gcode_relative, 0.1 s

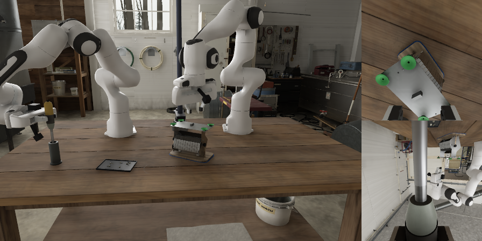R 443 -588 208, 26 96 -1, -96 26 0, 32. L 456 23 236, -7 5 -100, 35 -93 -7, 45. Camera 1491 -138 473, -96 9 -27, 9 100 1

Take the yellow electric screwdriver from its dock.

T1 G91 G1 X0.0 Y-0.9 Z12.1 A0.0 B0.0 C0.0 S0.2
T2 G91 G1 X-5.7 Y-10.0 Z12.0 A-0.7 B0.1 C-8.3 S45.1
